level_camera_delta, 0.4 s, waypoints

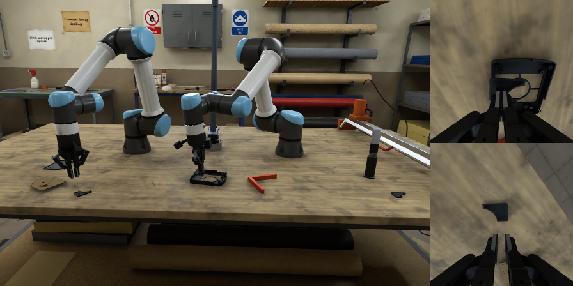R -530 414 1025, 1 100 0, -69 1 -72, 12. L -53 424 1112, 13 99 8, 19 -10 98, 1. Camera 1260, 0 28 96, 100 -1 0

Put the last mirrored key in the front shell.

R500500500 L515526506500498499499
